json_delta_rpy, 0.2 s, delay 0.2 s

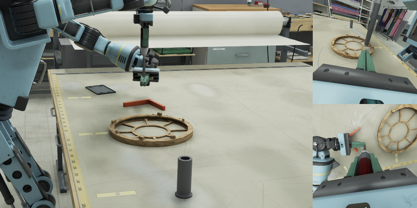R 499 48 293, 0 0 -100, -9 -100 0, 32. L 498 58 123, -35 -92 -14, -93 36 0, 2. Base. Camera 29 -1913 620, 25 93 -28, 97 -25 2

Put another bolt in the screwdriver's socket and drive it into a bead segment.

{"right": {"position": {"x": 0.1, "y": 0.0, "z": -5.0}, "rotation": {"roll": 0.0, "pitch": 0.0, "yaw": -0.3}, "grip": 0.00}, "left": {"grip": 0.00}}
